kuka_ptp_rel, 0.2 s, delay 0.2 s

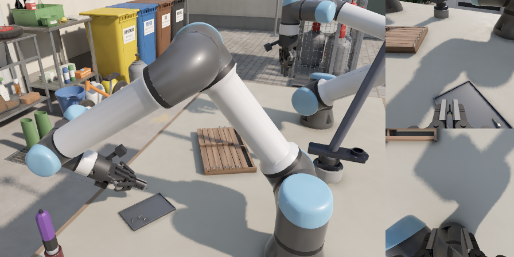R joints -18 -56 131 75 90 -44, 220 -330 1023, -1 0 -100, 45 -89 0, 30. L joints -16 38 85 66 79 8, 541 366 838, -73 -41 -54, -49 87 1, 6. Camera 73 1046 1454, 34 -82 -47, -93 -38 -2

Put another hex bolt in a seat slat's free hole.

L: PTP_REL {A1 2.00, A2 -5.24, A3 6.50, A4 8.29, A5 -4.27, A6 7.40}
L: GRIP(0.2)
